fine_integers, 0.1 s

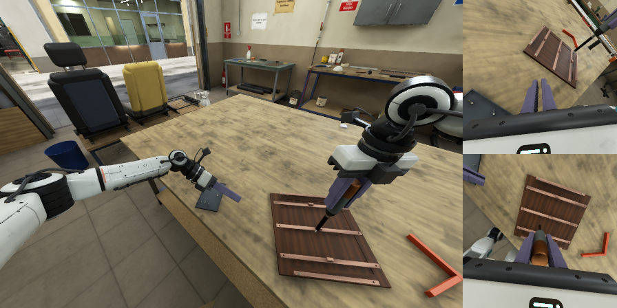R 433 -202 994, 1 1 -100, 25 -97 -1, 30. L 508 68 837, 0 -81 -58, -67 -43 60, 10. Base. Camera 154 17 1334, 77 15 -62, 20 -98 0
43305,-20248,99420,-31081,-3887,-207,3012,50753,6786,83665,20721,-8028,4119,967,0,0,0

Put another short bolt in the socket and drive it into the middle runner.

40826,-24617,98820,-31111,-3900,-58,31,50417,8723,83221,22588,-6695,1832,984,-2,3,3
